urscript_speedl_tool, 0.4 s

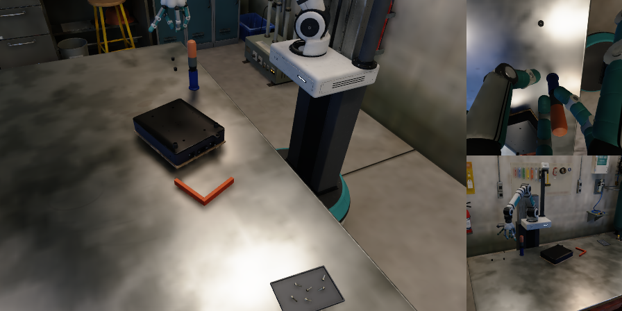R -230 543 1464, 1 100 0, 83 -1 -56, 28, tips 0 -22 147, 112 -36 130, 13 18 146, -13 18 147, -111 -36 131. Base. Camera 773, 2 65 76, 100 -2 0

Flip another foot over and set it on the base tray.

speedl(in_tool([0.043, -0.056, 0.212, 0.00, 0.02, 0.28]), a=5)
rq_move(210)
set_thumb([0.000, 0.000, 0.000])
set_index([0.000, 0.000, 0.000])
set_middle([0.000, 0.000, 0.000])
set_ring([0.000, 0.000, 0.000])
set_little([0.000, 0.000, 0.000])
set_base([0.000, 0.000, 0.000])
